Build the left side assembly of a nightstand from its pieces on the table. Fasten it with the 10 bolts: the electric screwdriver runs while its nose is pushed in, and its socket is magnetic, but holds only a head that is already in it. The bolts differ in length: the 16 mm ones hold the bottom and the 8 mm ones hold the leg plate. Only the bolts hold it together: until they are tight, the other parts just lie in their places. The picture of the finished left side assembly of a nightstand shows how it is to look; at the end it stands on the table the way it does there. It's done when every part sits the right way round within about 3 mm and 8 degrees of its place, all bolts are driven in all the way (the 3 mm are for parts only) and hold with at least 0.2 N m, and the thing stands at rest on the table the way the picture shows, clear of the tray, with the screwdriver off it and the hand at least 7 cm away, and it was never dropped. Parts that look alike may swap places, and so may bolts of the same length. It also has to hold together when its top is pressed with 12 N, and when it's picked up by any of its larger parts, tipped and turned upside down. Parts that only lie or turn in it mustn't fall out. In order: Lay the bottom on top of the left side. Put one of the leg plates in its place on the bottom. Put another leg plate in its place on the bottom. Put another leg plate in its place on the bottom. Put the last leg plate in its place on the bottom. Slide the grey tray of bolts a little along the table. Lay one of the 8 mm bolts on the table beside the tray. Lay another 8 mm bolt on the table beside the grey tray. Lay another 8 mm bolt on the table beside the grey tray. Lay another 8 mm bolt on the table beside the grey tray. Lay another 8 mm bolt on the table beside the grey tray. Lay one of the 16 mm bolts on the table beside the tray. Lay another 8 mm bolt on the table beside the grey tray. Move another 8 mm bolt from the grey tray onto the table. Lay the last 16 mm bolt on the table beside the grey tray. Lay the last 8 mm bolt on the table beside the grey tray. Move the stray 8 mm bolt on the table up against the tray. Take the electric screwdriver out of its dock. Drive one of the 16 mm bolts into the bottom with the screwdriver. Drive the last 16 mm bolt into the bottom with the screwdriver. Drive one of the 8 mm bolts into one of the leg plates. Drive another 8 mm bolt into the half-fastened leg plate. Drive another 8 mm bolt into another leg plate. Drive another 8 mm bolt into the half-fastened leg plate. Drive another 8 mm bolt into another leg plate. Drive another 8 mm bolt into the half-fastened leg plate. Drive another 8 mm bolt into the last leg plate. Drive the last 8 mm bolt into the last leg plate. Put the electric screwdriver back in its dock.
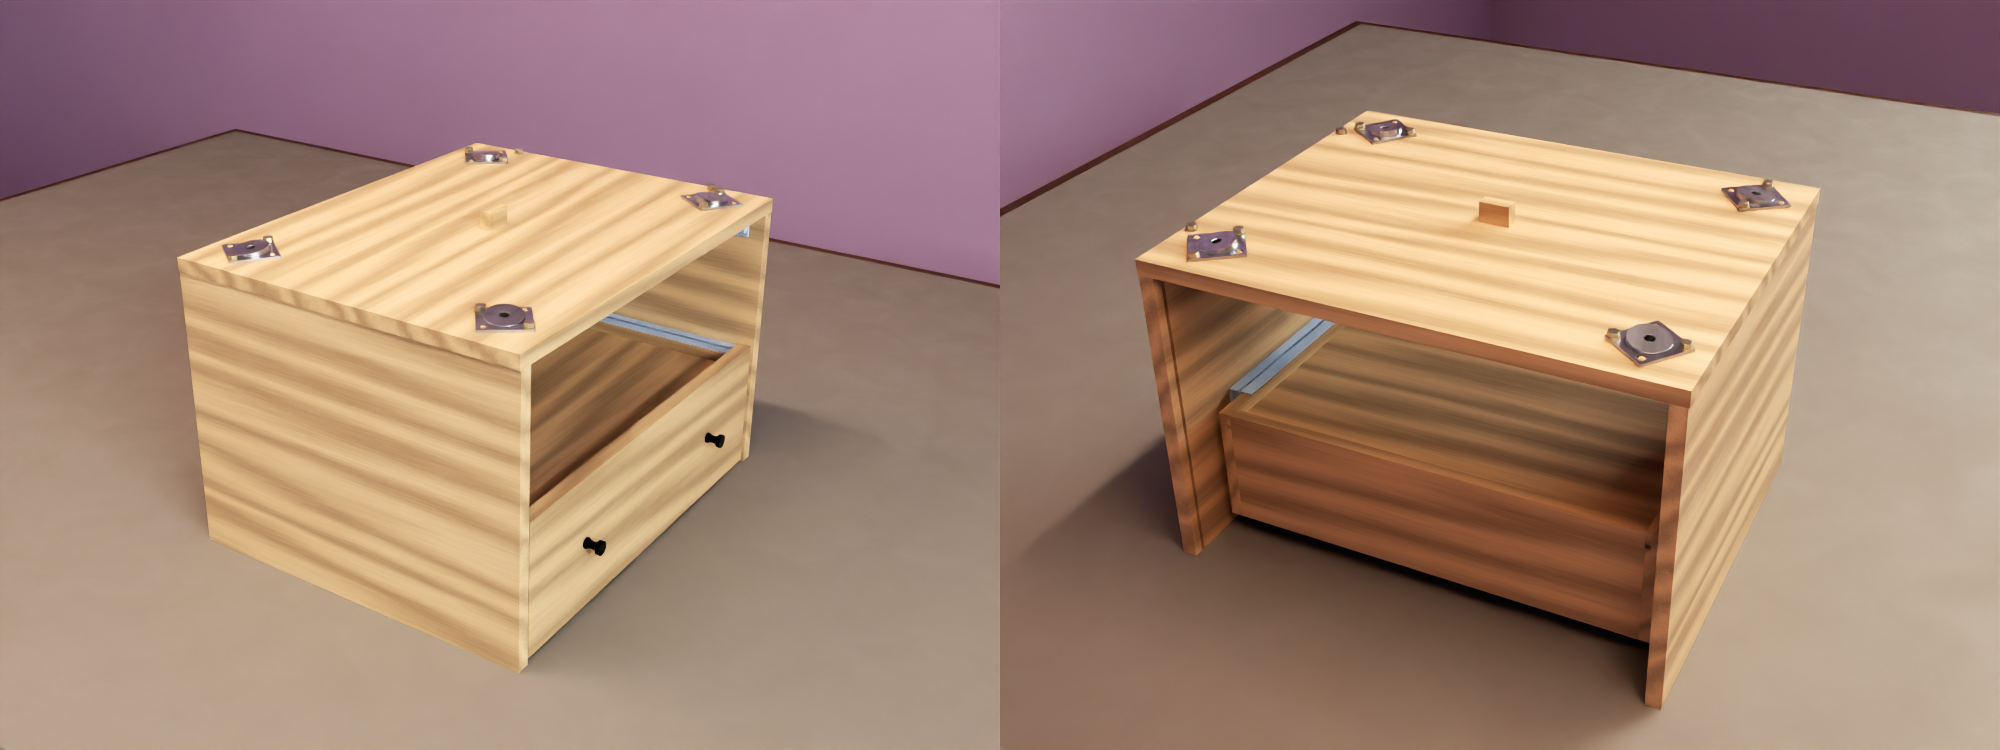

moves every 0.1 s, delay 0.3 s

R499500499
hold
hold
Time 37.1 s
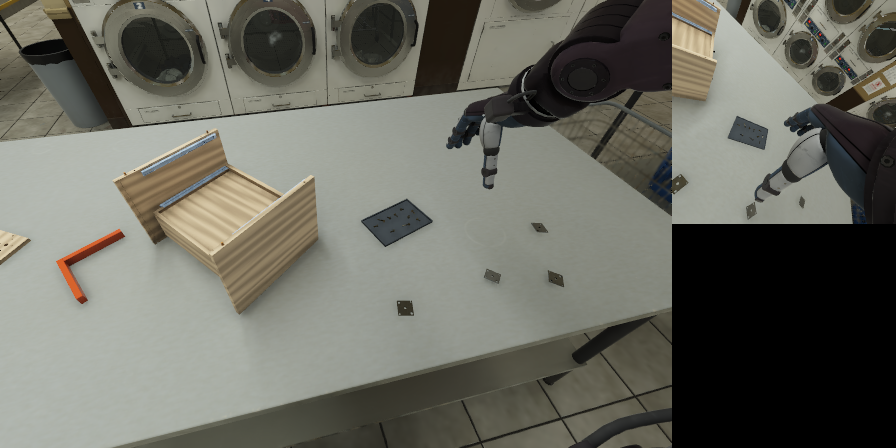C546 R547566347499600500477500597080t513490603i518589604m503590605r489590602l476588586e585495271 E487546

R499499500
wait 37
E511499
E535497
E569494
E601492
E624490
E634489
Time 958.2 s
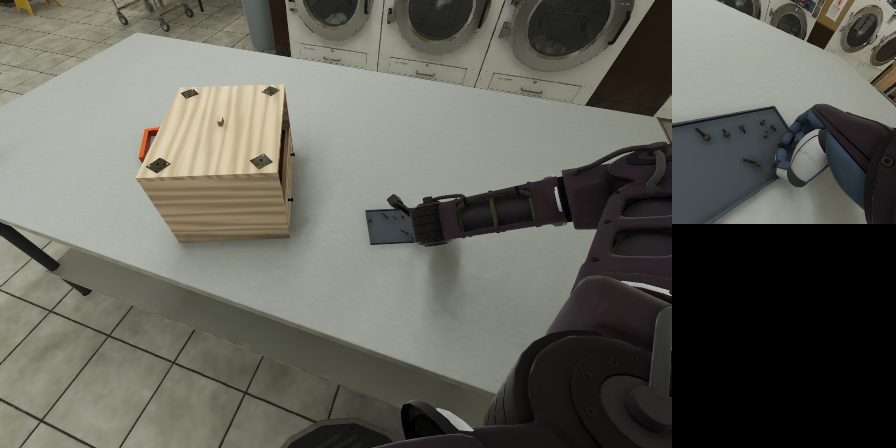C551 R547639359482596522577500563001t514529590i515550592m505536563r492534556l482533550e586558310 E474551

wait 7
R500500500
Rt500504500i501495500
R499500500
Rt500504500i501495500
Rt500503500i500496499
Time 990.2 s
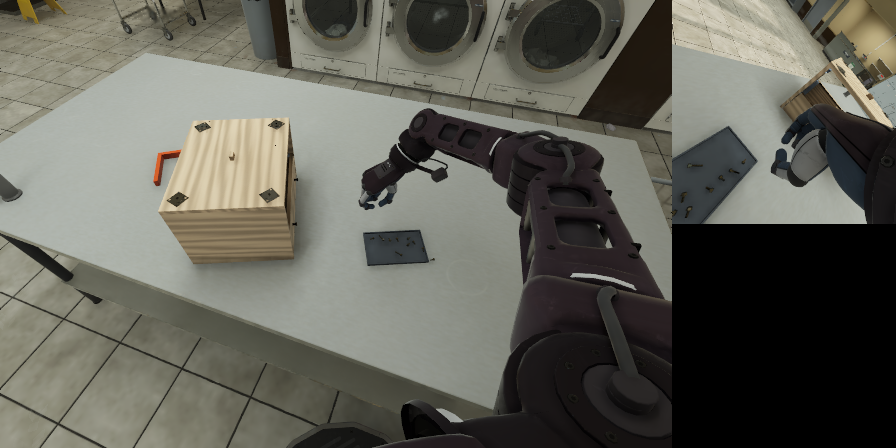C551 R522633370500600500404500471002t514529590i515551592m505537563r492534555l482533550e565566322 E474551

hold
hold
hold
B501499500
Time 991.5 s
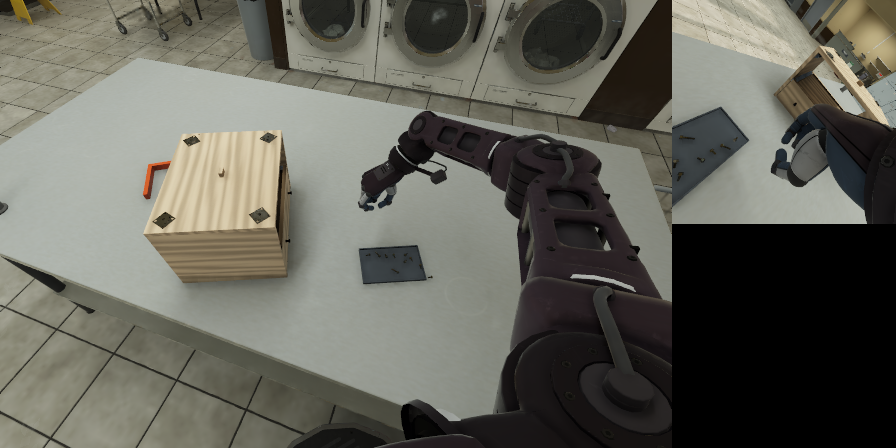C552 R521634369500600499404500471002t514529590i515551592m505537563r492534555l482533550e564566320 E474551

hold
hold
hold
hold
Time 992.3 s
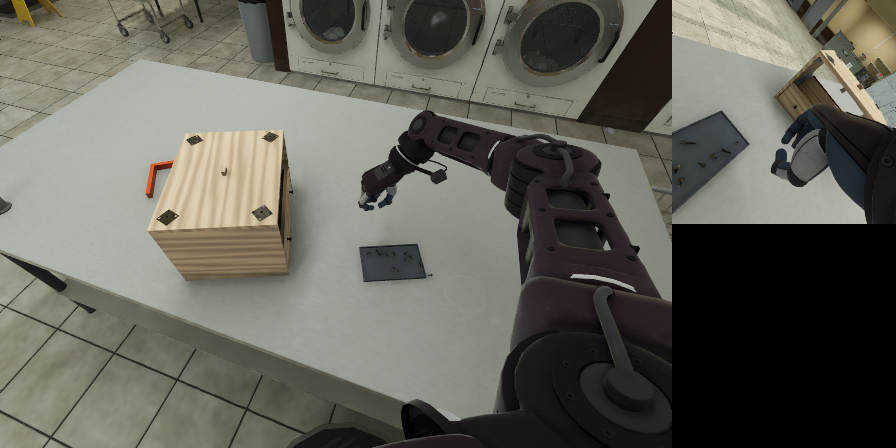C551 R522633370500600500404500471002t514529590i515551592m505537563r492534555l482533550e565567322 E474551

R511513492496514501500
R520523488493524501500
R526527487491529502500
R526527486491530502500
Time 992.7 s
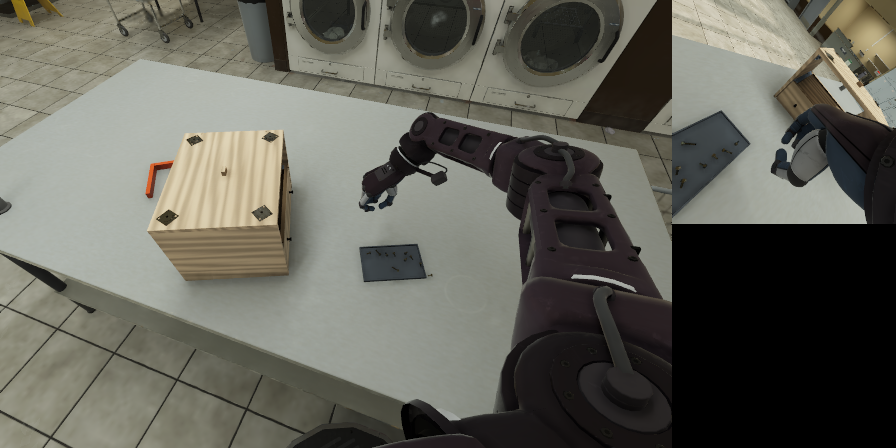C551 R523634369500600498403499475002t514529590i515551592m505537563r492534555l482533550e566567322 E474551

R525526486491529502500
R525526486491529501500
R525527486491530501500
R523527487492527501500
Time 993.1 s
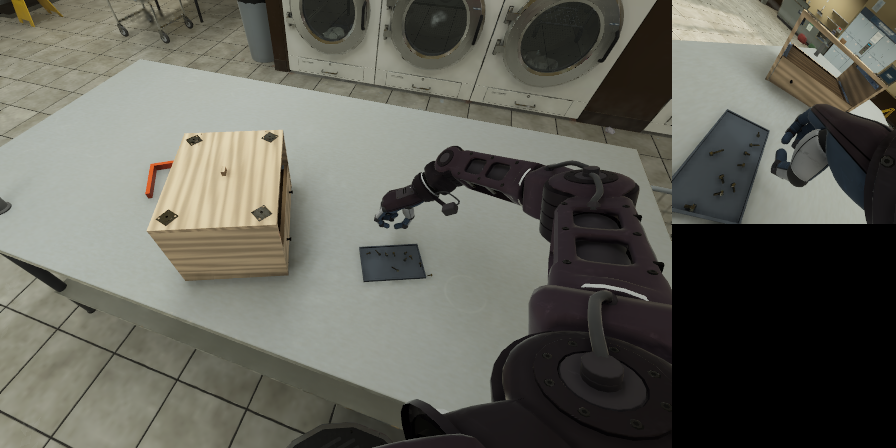C551 R532646364494599487401497517002t514529590i515551592m505537563r492534555l482533550e575571315 E474551

R516524489494520501500
R508519492497512501500
R502510495499505500500
hold
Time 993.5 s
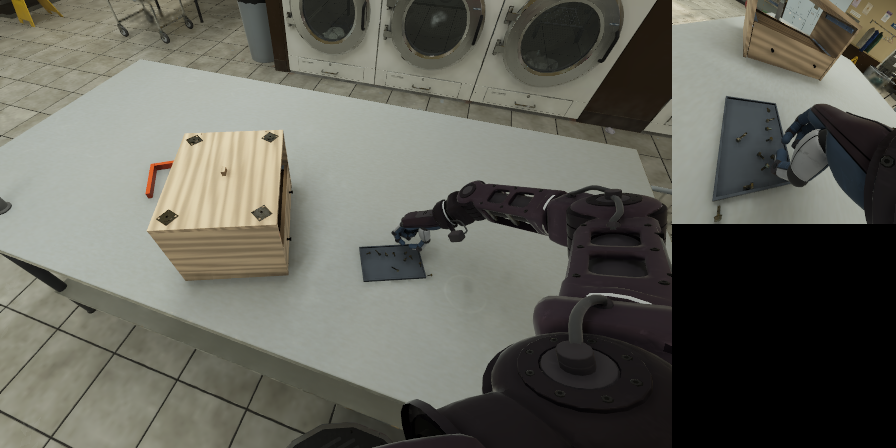C551 R542657359485596478416500554002t514529590i515551592m505537563r492534555l482533550e582574309 E474551

R499499499500500500500
hold
hold
hold
hold
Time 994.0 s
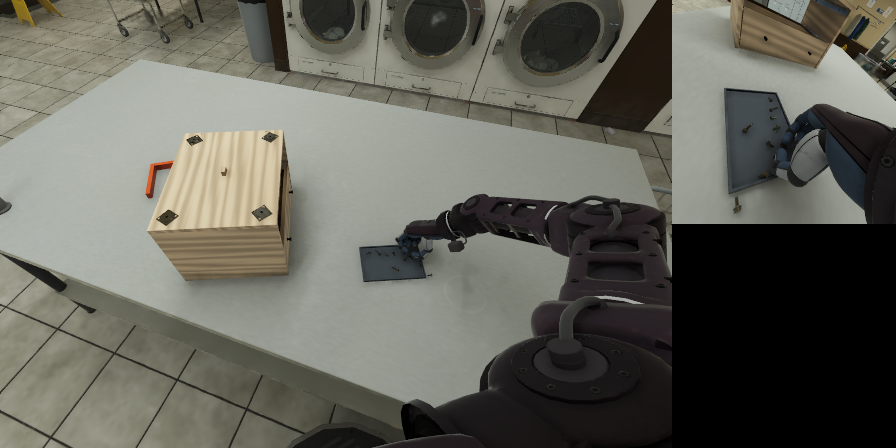C551 R543661357483596477420500560002t514529590i515551592m505537563r492534555l482533550e583576307 E474551

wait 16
R499500499e501504497
R498500498500502500500
R496500496500503500500
R496500496500503500500
R495500495500503500500
R496500495501503500500
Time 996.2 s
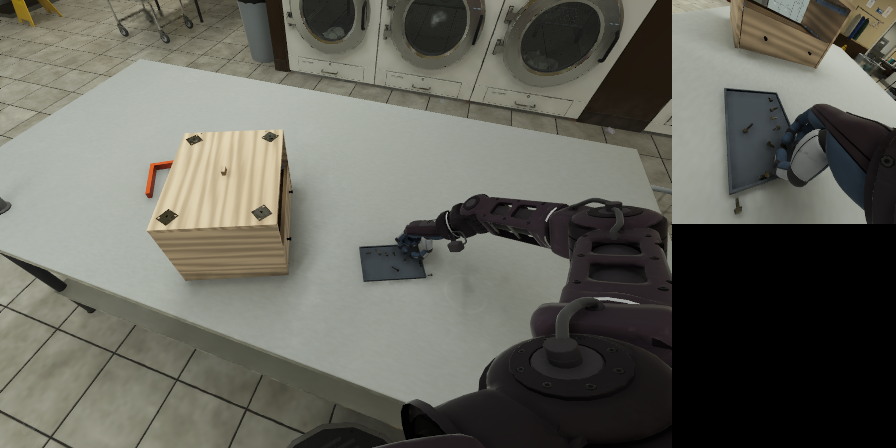C551 R543661357483596477421500561002t514529590i515551592m505537563r492534555l482533550e583577306 E474551

R497501496
R498501497500501500500
R498502498
R499503499
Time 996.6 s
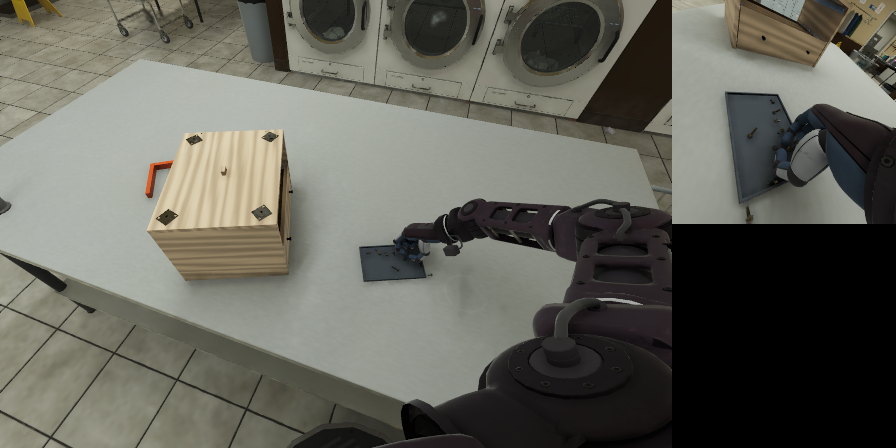C551 R541661355482596479424500564002t514529590i515551592m505537563r492534555l482533550e585576305 E474551

R499503499
R499502499
R500502499
R500503499
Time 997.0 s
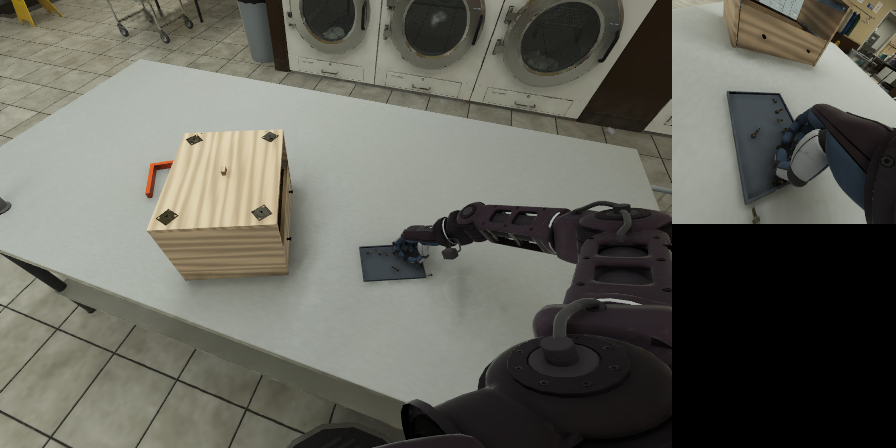C551 R541662355482596479424500565002t514529590i515551592m505537563r492534555l482533550e585576305 E474551

hold
R499499499
hold
hold
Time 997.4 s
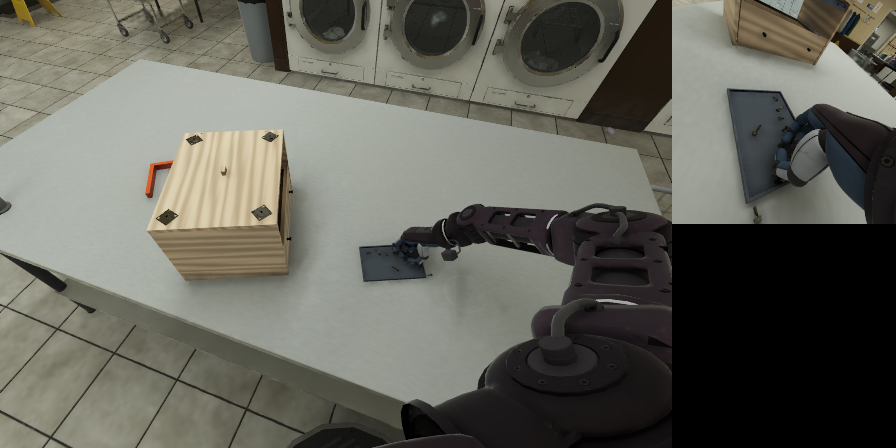C551 R541663355481596479424500565002t514529590i515550592m505537563r492534555l482533550e585577305 E474551

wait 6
R500500499t500504500i500495500
hold
Ri500495500
Rt500503500i501495499
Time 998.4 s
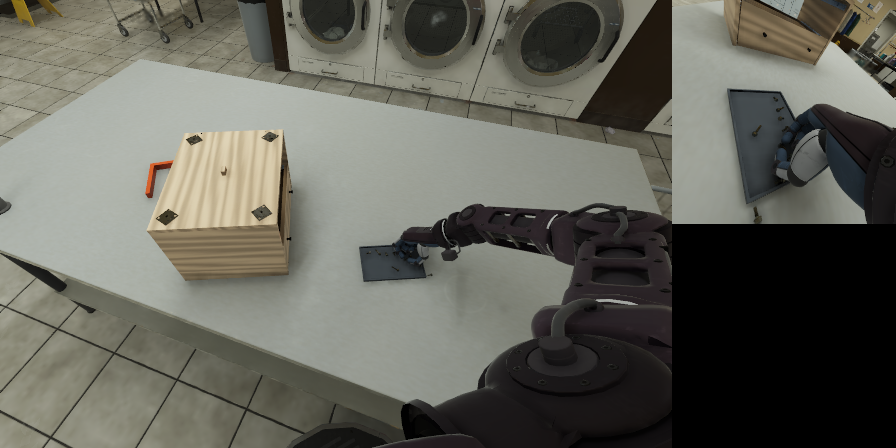C551 R541663354481596479424500565002t514529590i515551592m505537563r492534555l482533550e585577305 E474551

Rt500503500
R499501499t500503500
Rt500501499m500500499
R499500500t500502498i500496497m500500497r500500498l500500498
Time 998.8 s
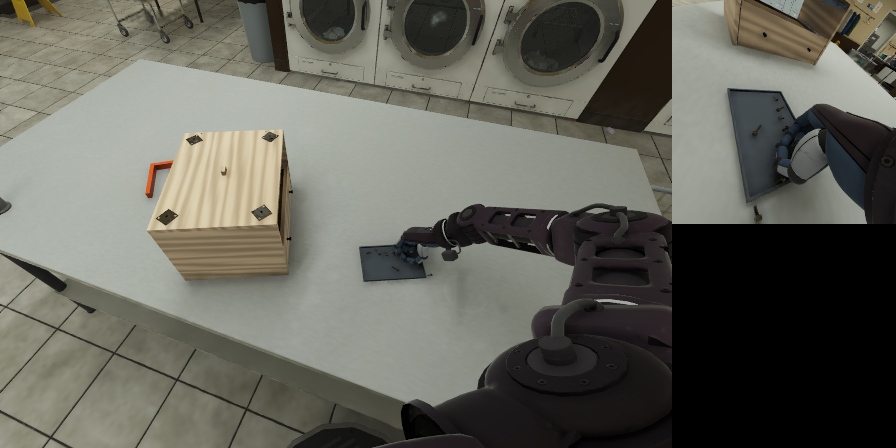C551 R541663354481596479424500565000t514533590i516545592m505537563r492534555l482533550e585577305 E474551

Ri500496498
Ri501496498m500500497r500500497l500500498
R499500499m500500497l500500498
Rt501503499r500500498
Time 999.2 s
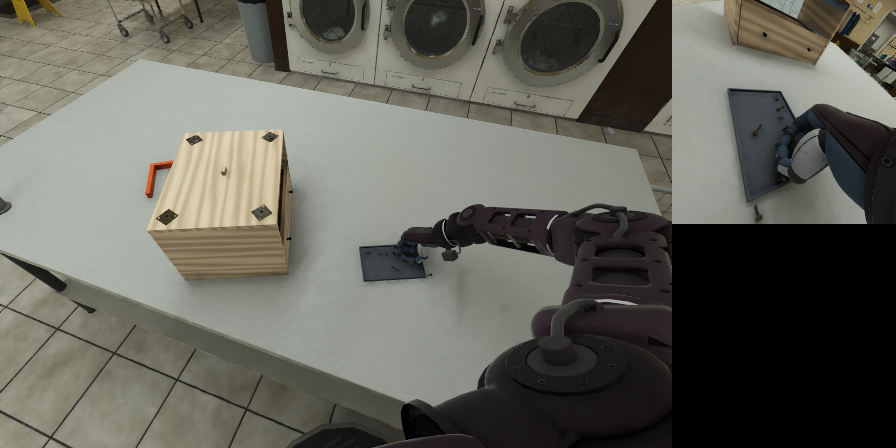C551 R541663354481596479424500565000t514533590i516544592m506537561r492534555l482533550e585577305 E474551

Rm500500497r500501498l500500498
Rl500501498
hold
Rr500501499
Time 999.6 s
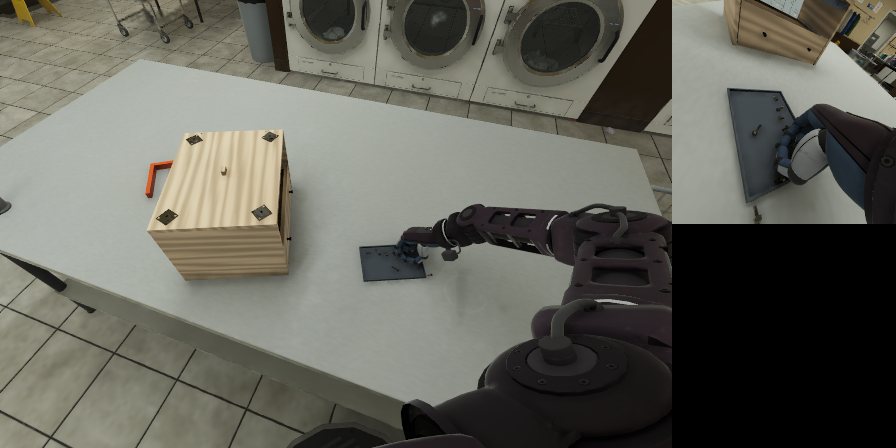C551 R541663355481596479424500565000t514533590i516544592m506537558r492533552l482533547e585577305 E474551

hold
Re503522482
hold
R503499499500502499500
R501496500
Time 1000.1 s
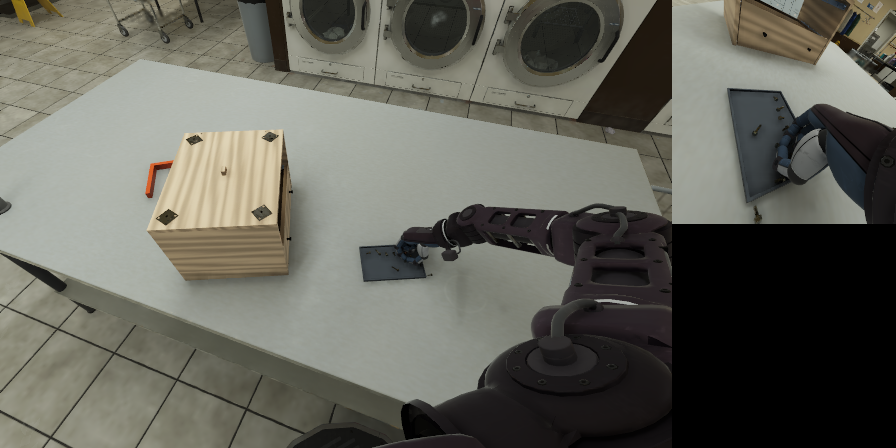C551 R541663354481596479424500565000t515533590i516543592m506537556r492535550l482534545e585577305 E474551

R499493501
R501492502
R503492504
R504492507
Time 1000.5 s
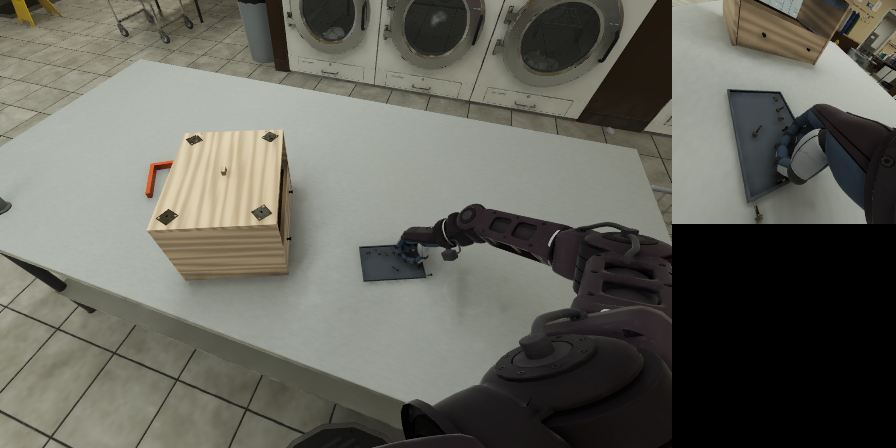C551 R541662354482596479425500566000t515533590i516543592m506537556r492535550l482534545e586582300 E474551

R504494506
R502497503
hold
hold
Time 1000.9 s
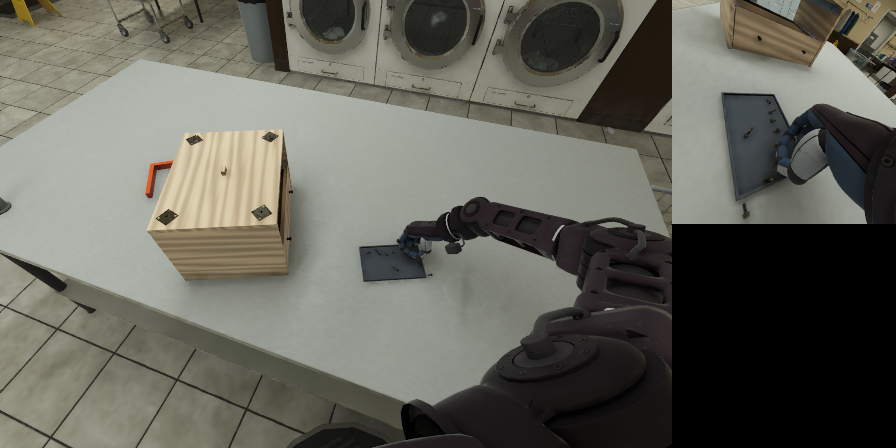C551 R543659357481596479425500566000t515533590i516543592m506537556r492535550l482534545e586580301 E474551

hold
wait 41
R502500493500492500500
R505500485500481500500
R508499478500473500500
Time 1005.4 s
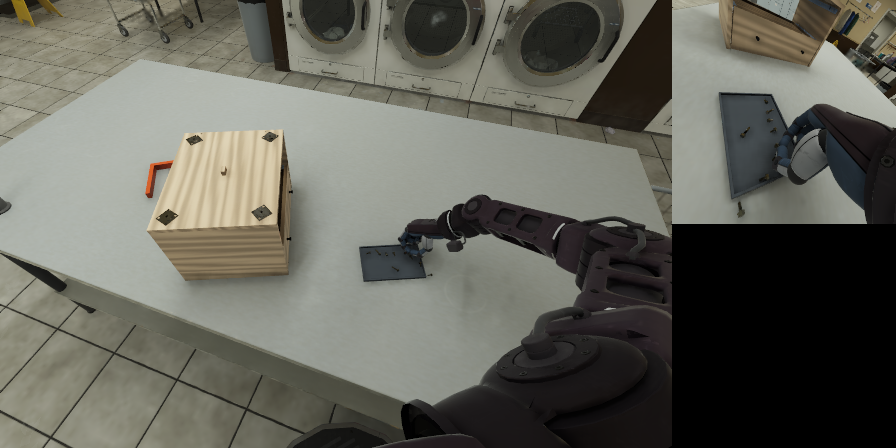C551 R543659357481596479425500566000t515533590i516543592m506537556r492535550l482534545e586580301 E474551

R508499476500471500500
R508499476500470500500
R507499476499470499500
R506501479499474499500
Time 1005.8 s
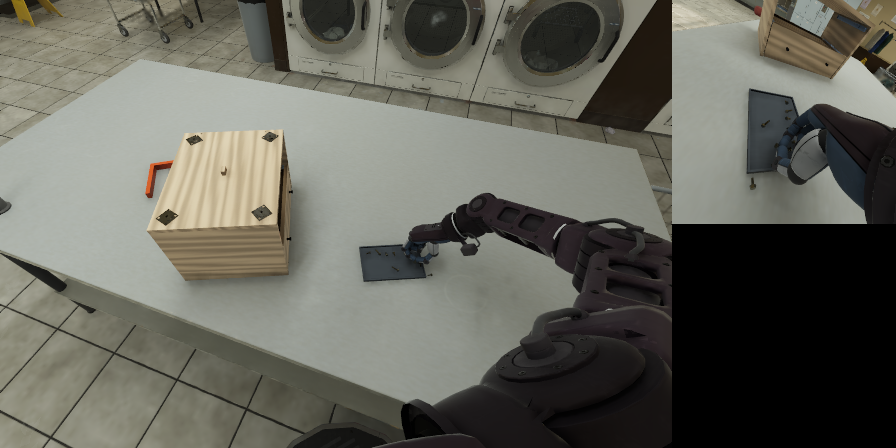C551 R546659350488596475409500542000t515533590i516543592m506537556r492535550l482534545e586581301 E474551

R504503485500481500500
R502506491500489500500
R500508496
R500508498
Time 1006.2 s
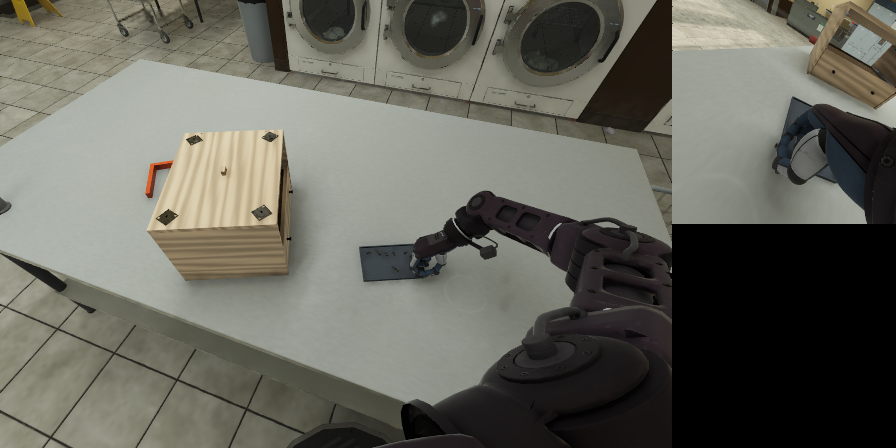C551 R550660341499596472400500504000t515533590i516543592m506537556r492535550l482534545e585582302 E474551

R499507499
R500505499
hold
hold
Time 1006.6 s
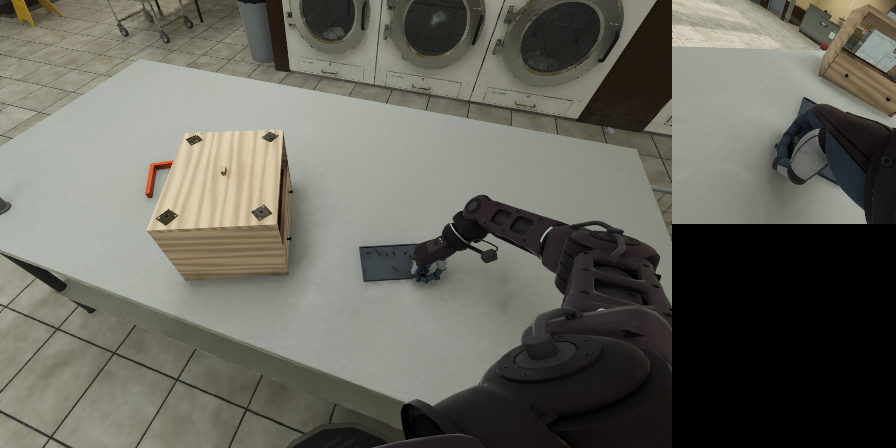C551 R551663340501596472400500498000t515533590i516543592m506537556r492535550l482534545e583584302 E474551

hold
hold
hold
Ri500498499
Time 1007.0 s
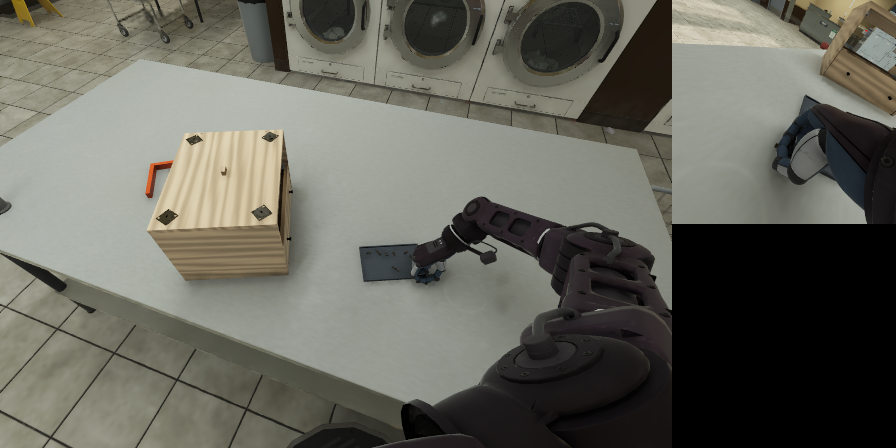C551 R551664340501596472400500498000t515533590i516543592m506537556r492535550l482534545e582585302 E474551

Rt500501500i500499500
Rt500499500i500501500
Rt500497500i500503500
Rt500497500
Rt500499500i500504500m500500502r500500502l500500501
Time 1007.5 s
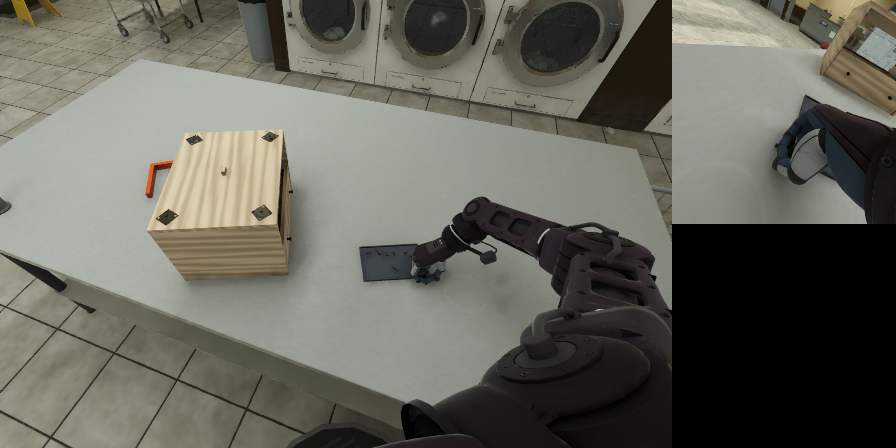C551 R551664340501596472400500498000t515533590i516543592m506537556r492535550l482534545e582585302 E474551

Rm500500504r500498503
Ri499502500m500500505l500500501
Rm500500504r500499503l500500501
Rl500500501
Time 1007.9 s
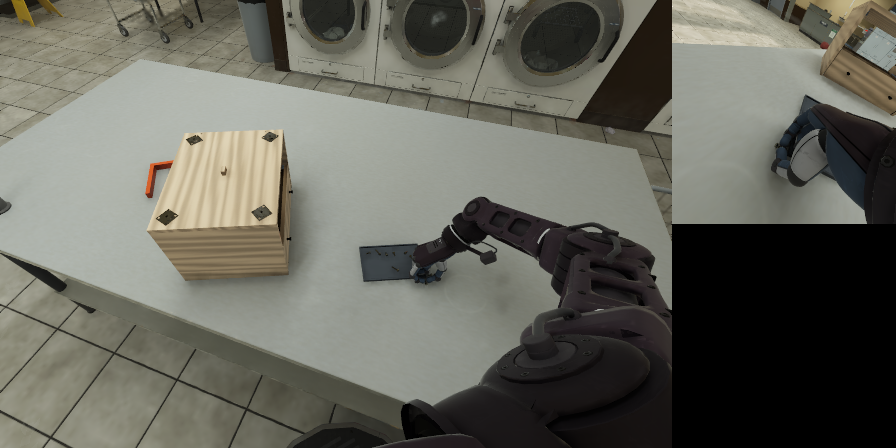C551 R551664340501596472400500498000t515530590i516547592m506537556r492535550l482534545e582585302 E474551

Rm500500502r500501502l500499503
hold
Rl501499503
hold
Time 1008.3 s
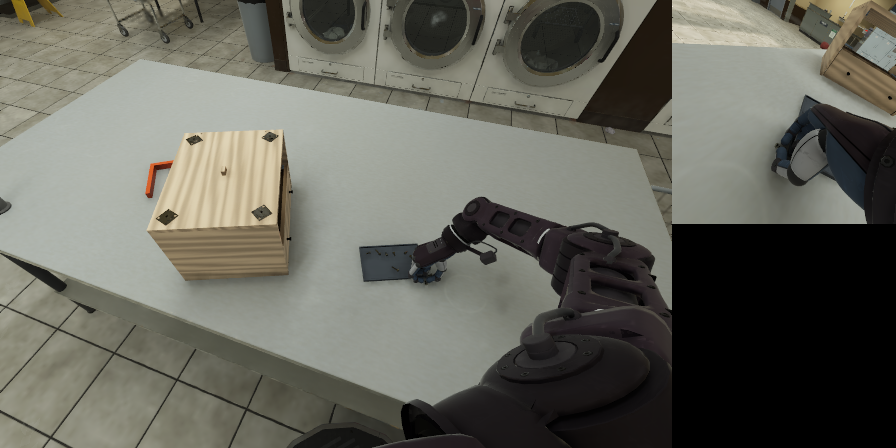C551 R551664340501596472400500498000t515531590i515549592m506537561r492533554l482534547e582585302 E474551

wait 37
R499496500
R499489500
R500488499
R500493499
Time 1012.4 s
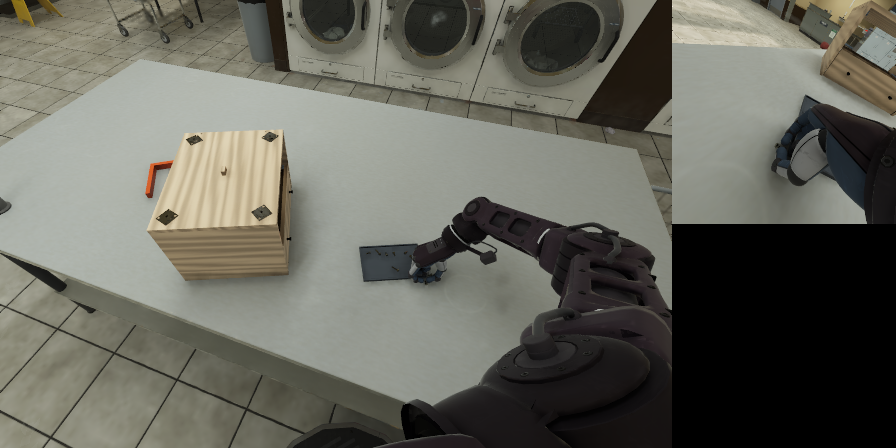C551 R551664340501596472400500498000t515531590i515549592m506537562r492534555l482533550e582585302 E474551

hold
hold
hold
hold
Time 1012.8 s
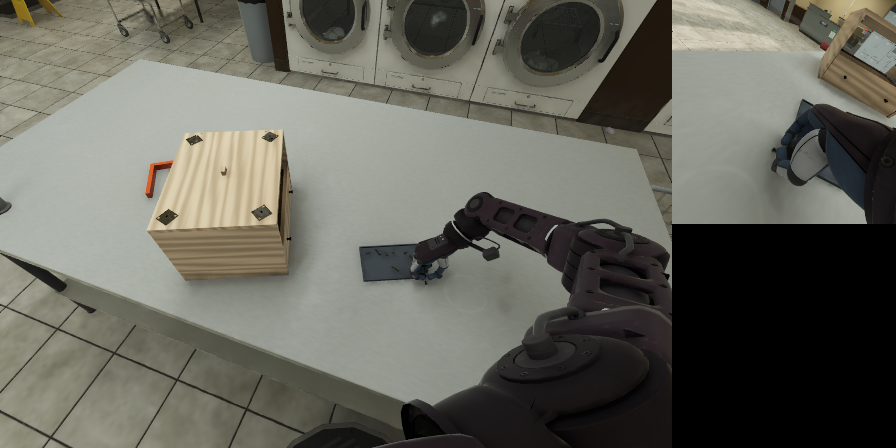C551 R551660340501596472400500498000t515531590i515549592m506537562r492534555l482533550e584583302 E474551

hold
R499495499e500494502
R499488499e500486502
R500480499e499480501
R500475499e499475501
R499472499e498472501
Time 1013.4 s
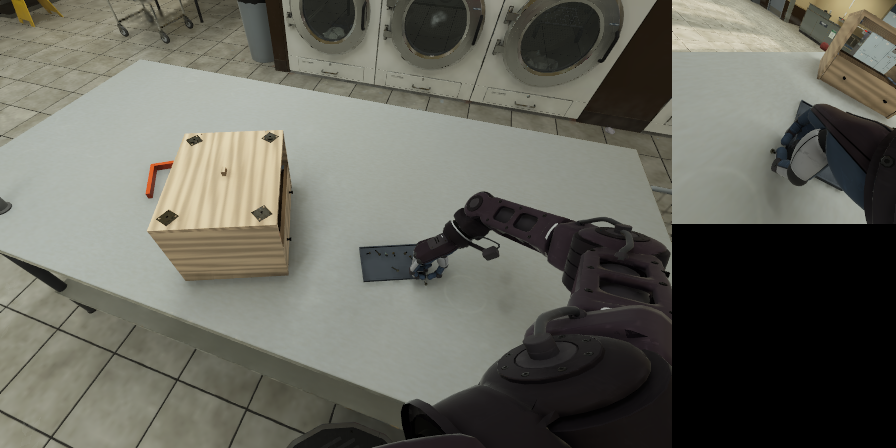C551 R551660340501596472400500498000t515531590i515549592m506537562r492534555l482533550e584583302 E474551

R499472499e498473500
R499476499e497477500
R500483499e496484500
R499492499
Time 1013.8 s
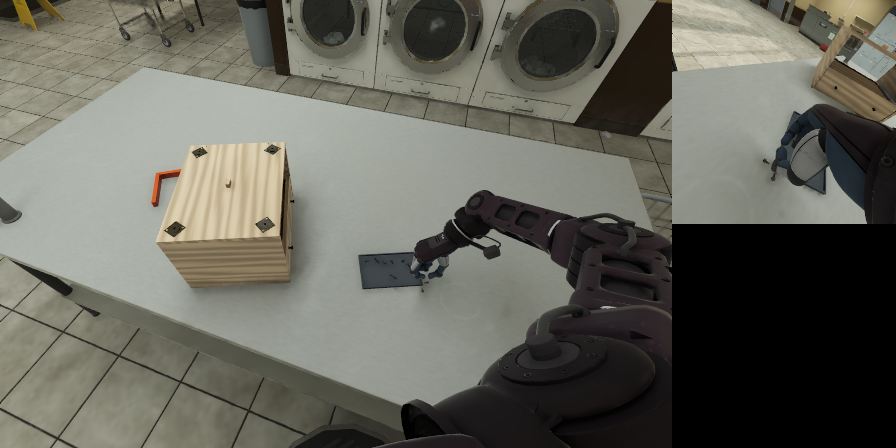C551 R551659340501596472400500498000t515531590i515549592m506537562r492534555l482533550e584582302 E474551

hold
hold
hold
hold
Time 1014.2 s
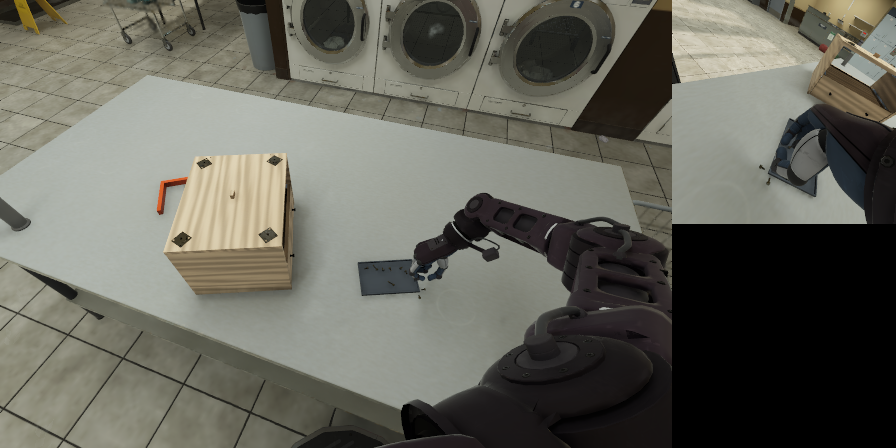C551 R551661340501596472400500498000t515531590i515549592m506537562r492534555l482533550e584582302 E474551

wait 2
B503502500
B511510500
B520520500
B526526500
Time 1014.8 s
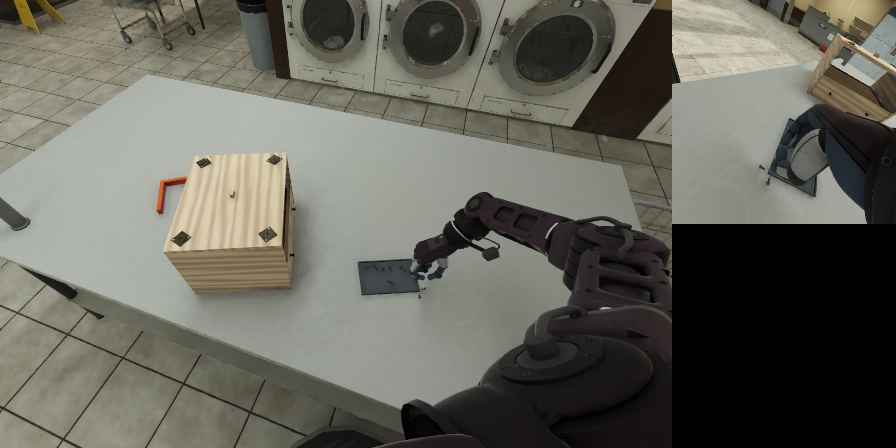C551 R551660340501596472400500498000t515531590i515549592m506537562r492534555l482533550e584582302 E474551

B524523500
B514513500
hold
hold
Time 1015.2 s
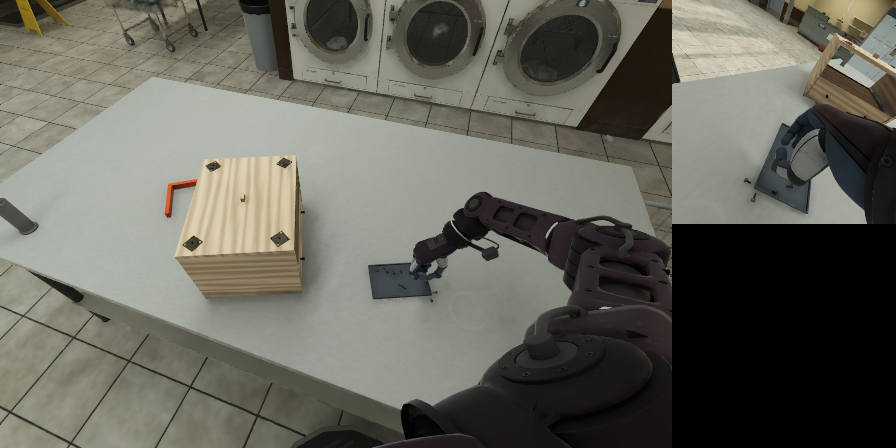C551 R550660340501596472400500498000t515531590i515549592m506537562r492534555l482533550e583582302 E474551

hold
hold
hold
hold
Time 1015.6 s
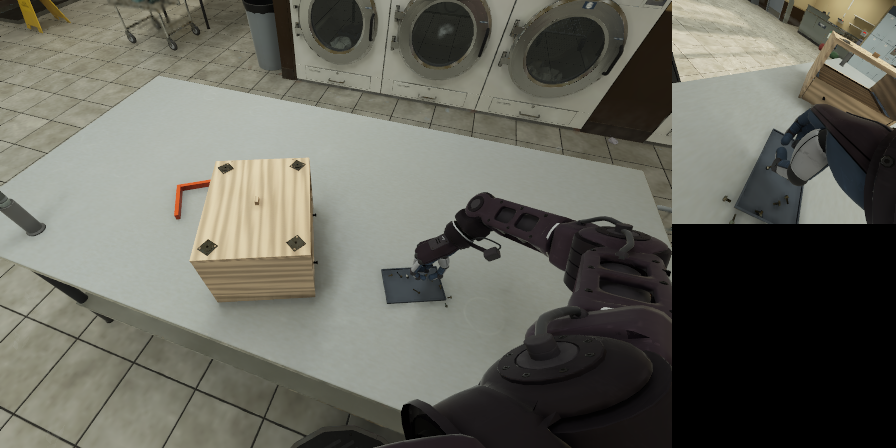C551 R551660340501596472400500498000t515531590i515549592m506537562r492534555l482533550e584582302 E474551

hold
hold
hold
hold
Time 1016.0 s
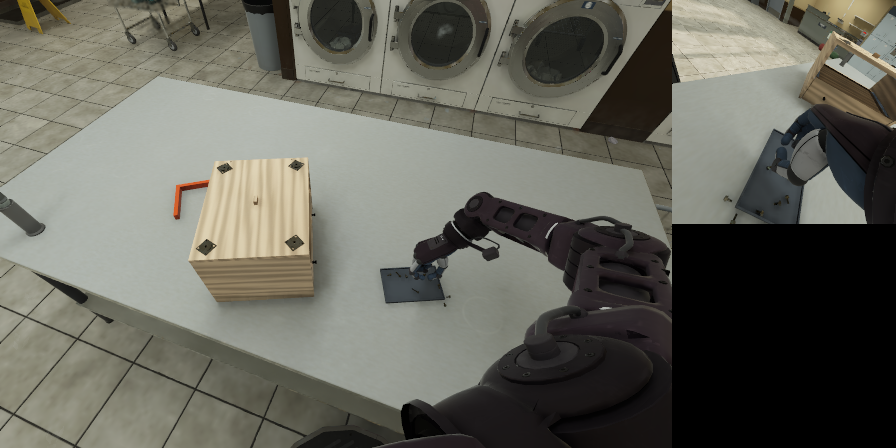C551 R551660340501596472400500498000t515531590i515549592m506537562r492534555l482533550e584582302 E474551

hold
hold
hold
hold
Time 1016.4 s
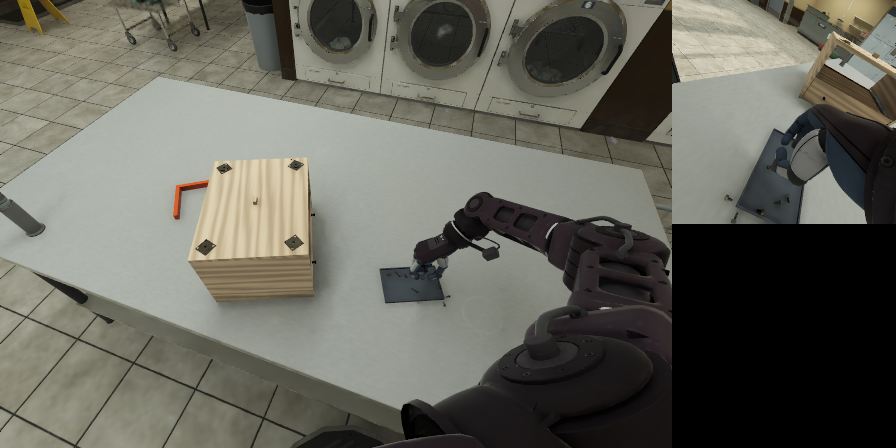C551 R551660340501596472400500498000t515531590i515549592m506537562r492534555l482533550e584582302 E474551

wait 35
R499500500500501500500t500499500
R500501502497511499500
R500502505494522499500i500501500
R500503507492528499500
R500504507492529498500
R501504507492530498500
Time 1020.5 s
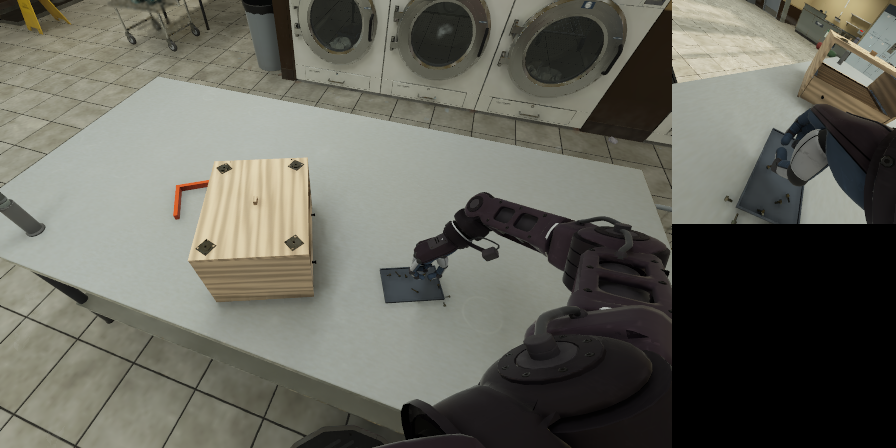C551 R551661340500595470400501504000t515530590i515549592m506537562r492534555l482533550e584582302 E474551

R501503507492530498500t500499500
R501504507492529498500
R500504507492529498500
R500504506492529497500
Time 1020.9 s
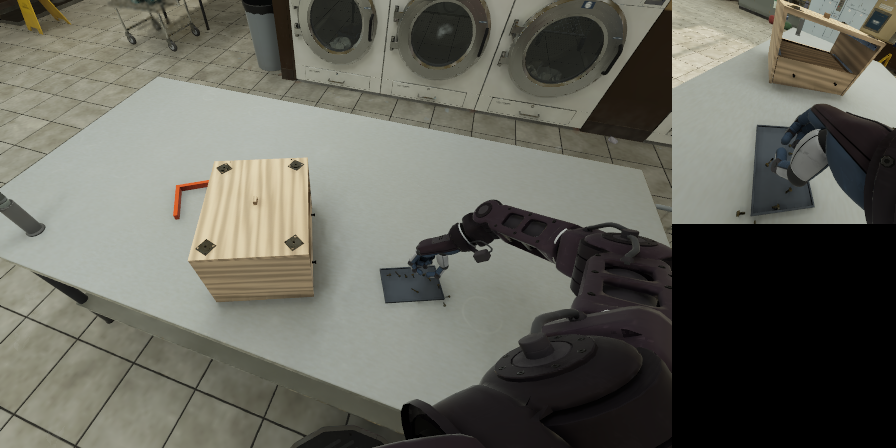C551 R550662343487592462410506544001t515530590i515550592m506537562r492534555l482533550e586582300 E474551

R500504506492529496500e506490500
R500505505492529494500
R500505504492529493500
R500505503491528492500
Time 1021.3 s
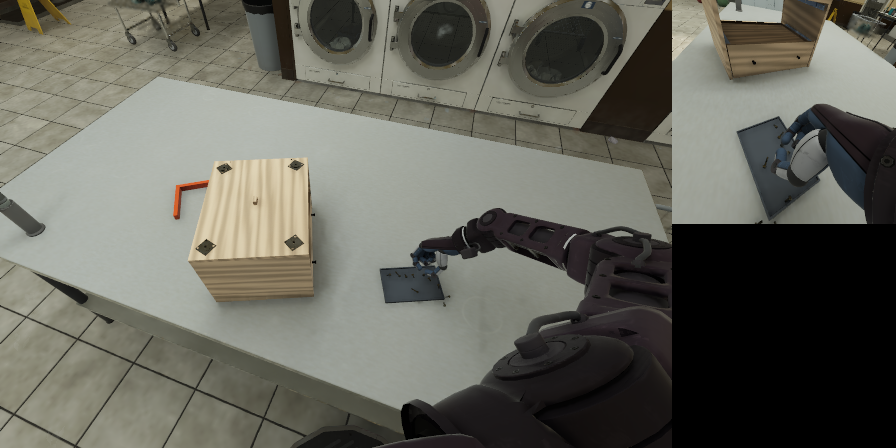C551 R550664347473587459437516576001t515529590i515550592m506537562r492534555l482533550e588581298 E474551

R501506503491528492500
R502506503493526491500
R502505501496524491500
R502505499498523490500
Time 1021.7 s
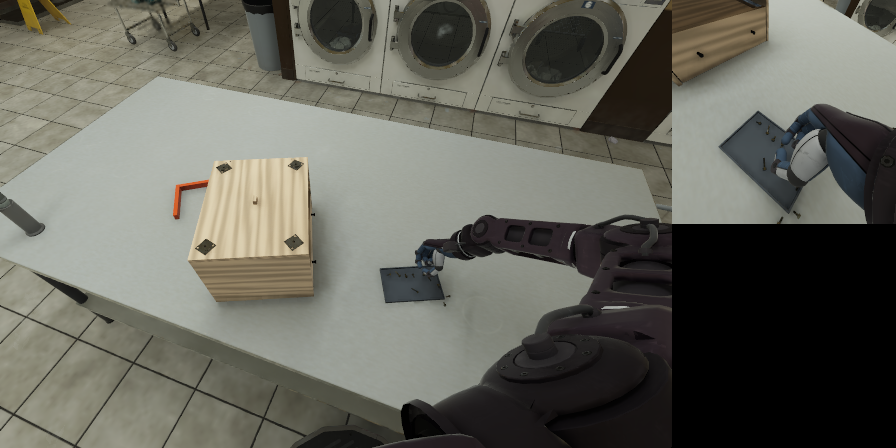C551 R550666349465585461475531592001t515529590i515550592m506537562r492534555l482533550e590576300 E474551

R503505498499524489500
R504506498500525487500
R506507498501527486500
R508507498503527485500
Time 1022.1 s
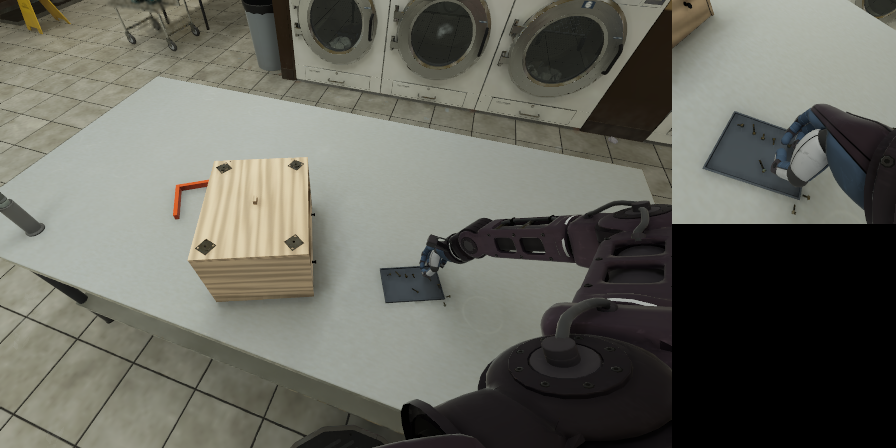C551 R551669350464587468512539591001t515529590i515550592m506537562r492534555l482533550e589572303 E474551

R509508496507527485500
R509508494511526486500
R510507492512525486500
R510508493511523487500
